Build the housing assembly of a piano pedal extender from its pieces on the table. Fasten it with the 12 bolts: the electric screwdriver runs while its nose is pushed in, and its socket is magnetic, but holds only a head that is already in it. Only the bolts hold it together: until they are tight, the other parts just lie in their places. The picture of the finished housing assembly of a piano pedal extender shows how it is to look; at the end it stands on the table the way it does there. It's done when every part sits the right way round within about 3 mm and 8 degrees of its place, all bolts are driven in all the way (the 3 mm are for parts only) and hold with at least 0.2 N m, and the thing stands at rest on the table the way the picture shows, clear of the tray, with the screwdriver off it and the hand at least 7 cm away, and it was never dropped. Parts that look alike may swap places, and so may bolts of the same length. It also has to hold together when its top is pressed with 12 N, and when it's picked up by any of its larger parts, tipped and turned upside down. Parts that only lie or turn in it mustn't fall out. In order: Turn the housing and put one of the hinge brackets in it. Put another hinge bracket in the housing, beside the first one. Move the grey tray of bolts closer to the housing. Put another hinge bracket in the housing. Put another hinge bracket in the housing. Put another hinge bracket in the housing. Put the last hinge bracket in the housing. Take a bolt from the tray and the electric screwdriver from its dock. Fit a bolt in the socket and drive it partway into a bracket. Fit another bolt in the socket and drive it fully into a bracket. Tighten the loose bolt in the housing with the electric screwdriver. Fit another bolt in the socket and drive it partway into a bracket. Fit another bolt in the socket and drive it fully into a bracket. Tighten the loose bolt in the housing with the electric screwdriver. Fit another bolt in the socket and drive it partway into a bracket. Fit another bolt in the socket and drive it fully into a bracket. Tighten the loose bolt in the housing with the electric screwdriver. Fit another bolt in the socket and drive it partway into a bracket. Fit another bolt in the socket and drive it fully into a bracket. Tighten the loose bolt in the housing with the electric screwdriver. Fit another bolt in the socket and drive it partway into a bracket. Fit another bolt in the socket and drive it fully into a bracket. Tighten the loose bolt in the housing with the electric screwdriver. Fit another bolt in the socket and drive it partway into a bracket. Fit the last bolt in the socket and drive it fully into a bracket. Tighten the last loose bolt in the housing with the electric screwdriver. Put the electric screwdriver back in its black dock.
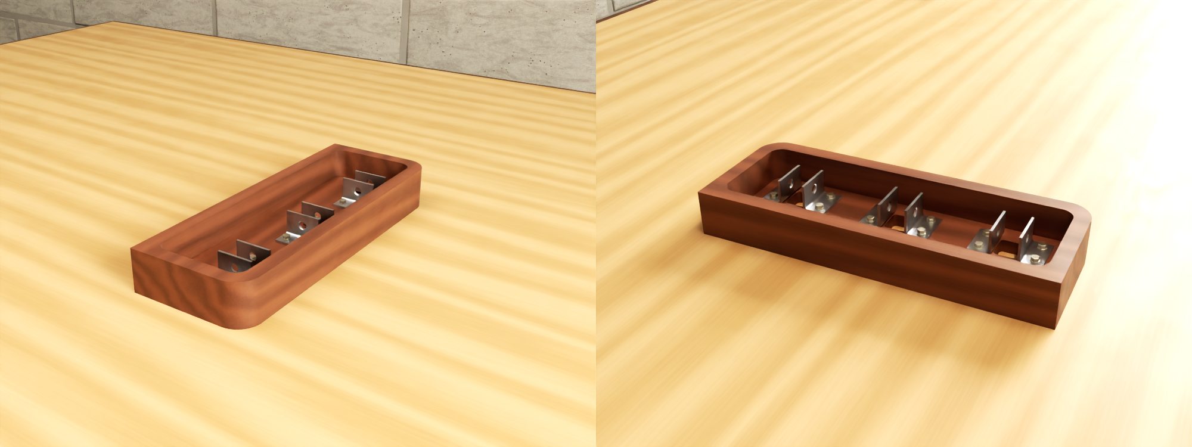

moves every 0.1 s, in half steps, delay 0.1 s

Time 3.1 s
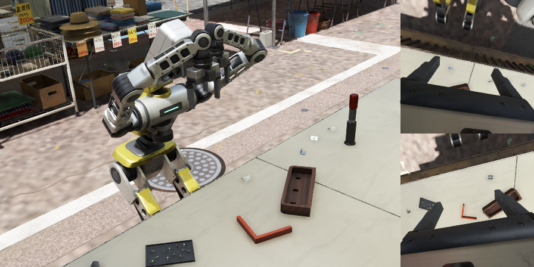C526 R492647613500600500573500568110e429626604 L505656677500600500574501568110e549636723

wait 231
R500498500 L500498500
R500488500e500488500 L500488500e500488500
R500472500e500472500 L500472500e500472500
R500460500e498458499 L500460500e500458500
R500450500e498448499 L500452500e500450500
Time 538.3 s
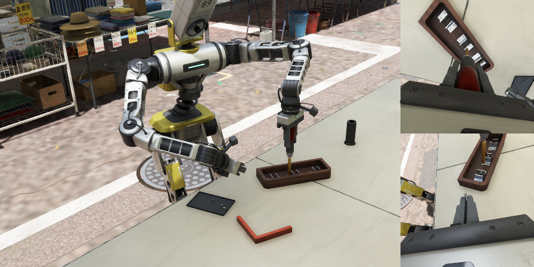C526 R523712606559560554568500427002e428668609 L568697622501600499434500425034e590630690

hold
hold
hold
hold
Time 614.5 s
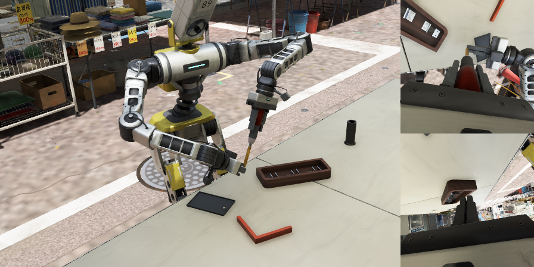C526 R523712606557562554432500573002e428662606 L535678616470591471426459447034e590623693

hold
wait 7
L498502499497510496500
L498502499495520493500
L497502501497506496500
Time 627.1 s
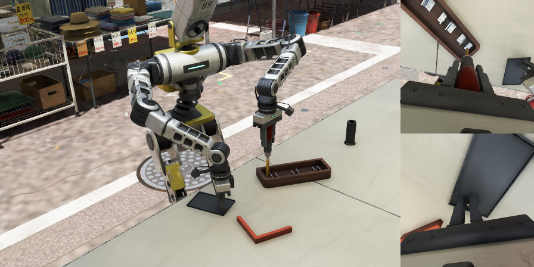C526 R501733577500600500487500599011e441648604 L547694618501600499428500430034e581622681

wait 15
R500500500500500500497
hold
R500500500500500500497
hold
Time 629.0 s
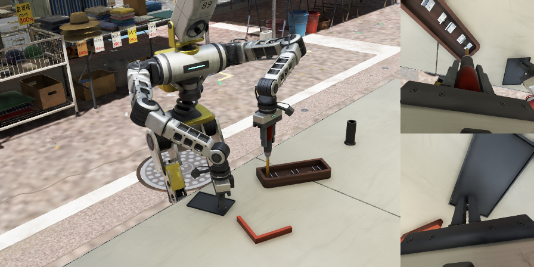C526 R501733577500600500487500599007e441648604 L547694618501600499428500430034e581622681

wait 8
R499500502
R497500505
R492500507
R488500510
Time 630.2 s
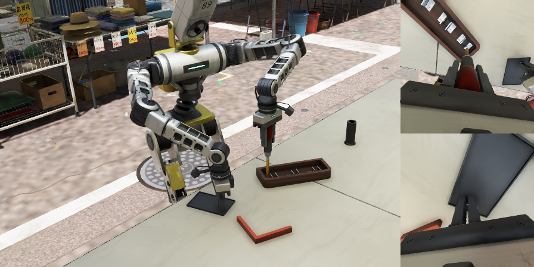C526 R501733578500600500487500599006e440648604 L547694618501600499428500430034e581622681

R486500513
R488500510
R493500505500500500505
R498500504
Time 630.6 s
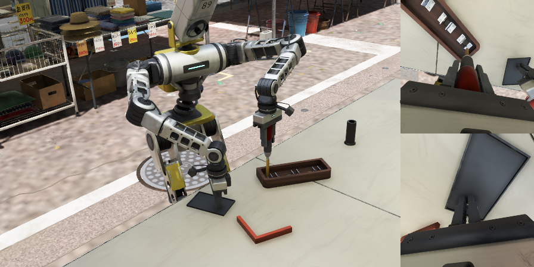C526 R498733580500600500487500599006e437647603 L547694618501600499428500430034e581622681

R499500502
hold
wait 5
R506500501
R512500502
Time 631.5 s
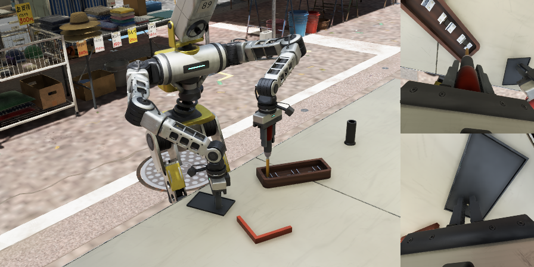C526 R498733580500600500487500599011e437647603 L547694618501600499428500430034e581622681

R516500504
R520500504
R519500503
R513500500
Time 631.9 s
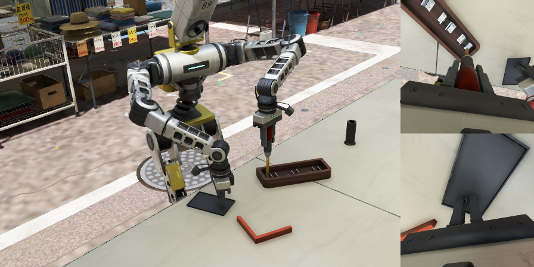C526 R502733581500600500487500599011e440648603 L547694618501600499428500430034e581622681

hold
hold
R500502500
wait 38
R500502500500500500497
R500502500500500500507
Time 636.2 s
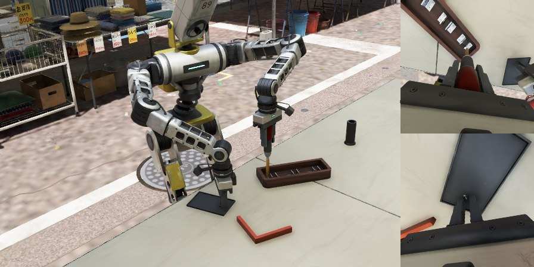C526 R503733581500600500487500599011e442648604 L547694618501600499428500430034e581622681

R500502500500500500497
R500502500500500500497
hold
hold
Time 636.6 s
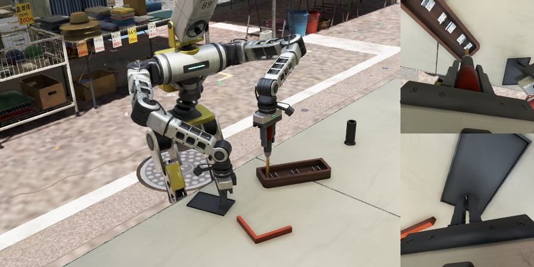C526 R503733581500600500487500599008e442648604 L547694618501600499428500430034e581622681

hold
R500502500500500500497
hold
hold
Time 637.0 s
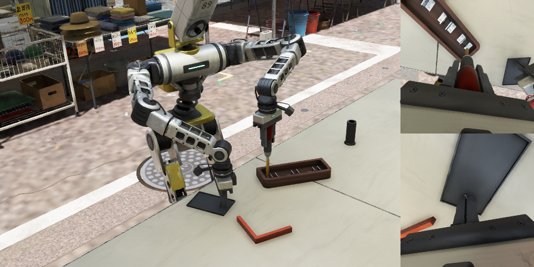C526 R503733581500600500487500599002e442648604 L547694618501600499428500430034e581622681

R498502499500500500507
hold
hold
hold
hold
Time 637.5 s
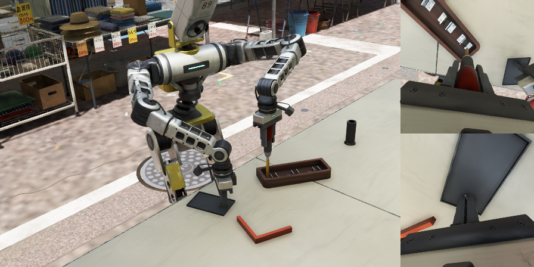C526 R503733581500600500487500599002e442648604 L547694618501600499428500430034e581622681

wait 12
L501500503
L503502504
L503504504
L502506501
hold
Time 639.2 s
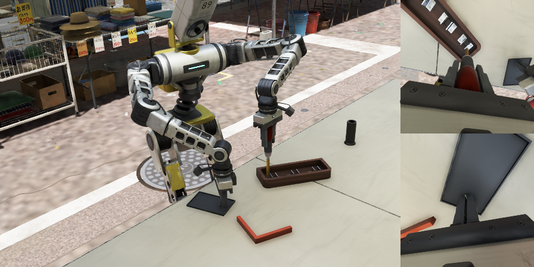C526 R503733581500600500487500599002e441648604 L548694619501600498428500430034e581622681

hold
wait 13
L498500499
L498496499
L499494497
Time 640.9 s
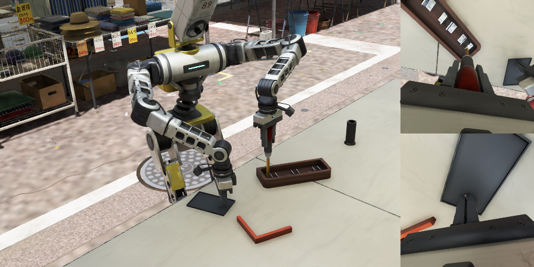C526 R503733581500600500487500599002e441648604 L548694619501600499428500430034e581622681

hold
L500500500
L500506500
L500506500
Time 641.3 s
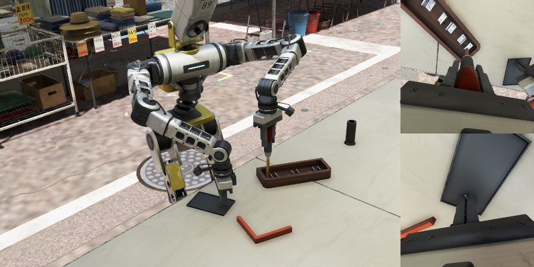C526 R503733581500600500487500599002e441648604 L548694619501600499428500430034e581622681

hold
hold
L500498500
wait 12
L499498497
L499500497
L498502499
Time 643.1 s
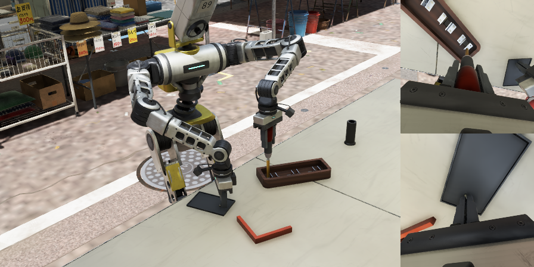C526 R503733581500600500487500599002e441648604 L548695618501600499428500430034e581623681

L500502500
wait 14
R500500500
R500496500 L500502500
R499488502 L500504500
